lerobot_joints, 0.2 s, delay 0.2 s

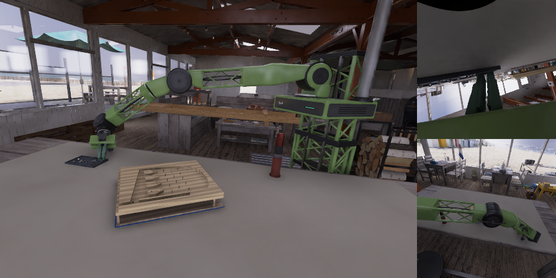R joints 18 91 36 55 83 50, 1097 -122 10, 2 85 -53, -100 2 0, 6. Torso joints 816. Base. Camera 946 877 379, -34 -90 -26, -94 33 5
{"j1.pos": 17.6, "j2.pos": 90.9, "j3.pos": 36.3, "j4.pos": 55.3, "j5.pos": 82.6, "j6.pos": 50.4, "grip.pos": 6, "t1.pos": 815.6, "forward.pos": 0.0, "left.pos": 0.0, "turn_left.pos": 0.0}

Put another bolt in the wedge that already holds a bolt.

{"j1.pos": 17.1, "j2.pos": 86.5, "j3.pos": 43.7, "j4.pos": 54.6, "j5.pos": 78.7, "j6.pos": 49.1, "grip.pos": 0, "t1.pos": 815.7, "forward.pos": -0.2, "left.pos": 0.1, "turn_left.pos": 0.0}
